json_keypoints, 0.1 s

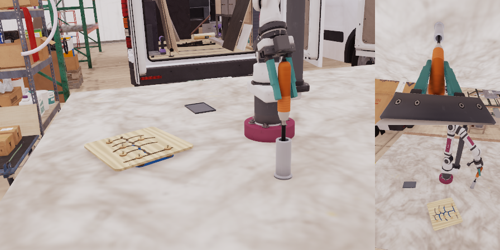R 82 323 223, -5 42 -91, -100 -10 1, 31. Camera 439 1155 443, -13 -94 -31, -99 15 -6
{"arm": {"points": [87.3, 272.9, 331.9, 107.0, 325.3, 222.8, 56.2, 320.5, 223.2]}}

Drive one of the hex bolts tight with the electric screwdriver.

{"arm": {"points": [89.7, 271.7, 378.3, 93.8, 323.1, 269.5, 73.9, 321.2, 269.6]}}
